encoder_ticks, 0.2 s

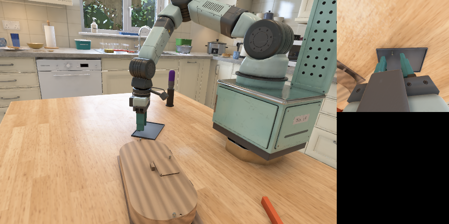R joints 76 68 46 117 94 -42 -116, 319 -279 33, -1 0 -100, -55 -84 0, 40. Camera 606 414 370, -47 -81 -35, -87 48 7
2910,2820,2577,3381,3119,1565,724,40

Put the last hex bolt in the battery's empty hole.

2902,2832,2567,3372,3107,1570,731,37
